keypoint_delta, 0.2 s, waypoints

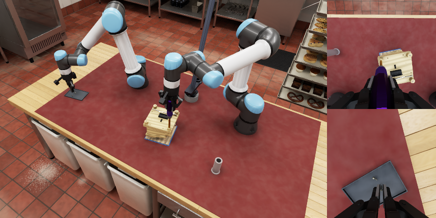R -642 1093 1322, 1 100 0, -63 1 77, 6. L 48 837 883, -1 100 1, -85 -2 52, 30. Camera 1143, 1 70 72, 100 -2 0

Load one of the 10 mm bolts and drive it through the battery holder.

R503511502502500495497500503 L500505500509499495492499505
